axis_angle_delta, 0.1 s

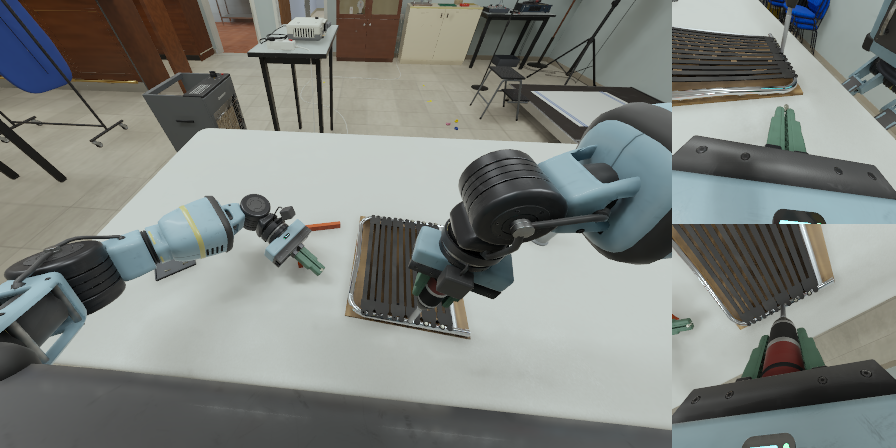R 363 -140 174, -4 1 -100, -33 -94 0, 37. L 460 72 47, -45 -80 -40, -87 49 0, 2. Base. Head 5 50. Camera 197 7 531, 64 5 -76, 8 -100 0

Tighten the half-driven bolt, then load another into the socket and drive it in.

right rotation: 0.00 0.00 1.00 1.0; gripper: 2.5
left position: 0.0 0.0 0.0; gripper: 0.0
base: 0.0 0.0 0.0
